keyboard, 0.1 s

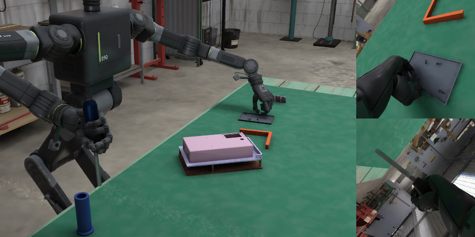R -197 426 903, 27 8 -96, 95 12 28, 0, tips 16 47 122, 23 58 124, 6 53 124, -10 37 76, -22 36 73. L 368 710 1838, -3 100 4, -55 -5 83, 4, tips 17 -33 106, 18 -61 108, 6 -43 74, -10 -40 66, -22 -39 59. Base. Camera 719, 0 37 93, 100 1 0

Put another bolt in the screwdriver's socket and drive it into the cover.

L> a1 f2 x1
